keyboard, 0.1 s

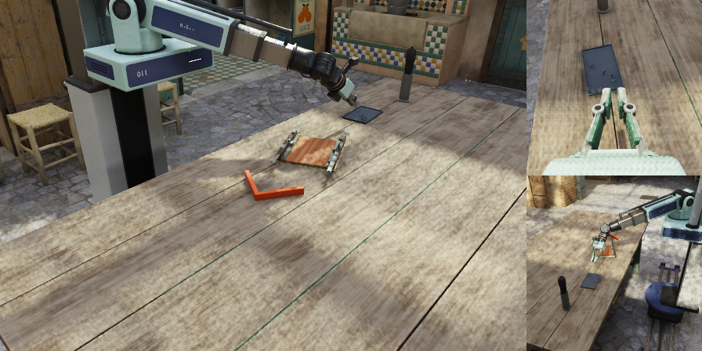R 311 521 1423, 57 67 48, 64 0 -77, 10. Base. Camera 610, 0 50 87, 100 0 0

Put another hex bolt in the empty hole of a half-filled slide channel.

> d7 w20 i2 e1 l3
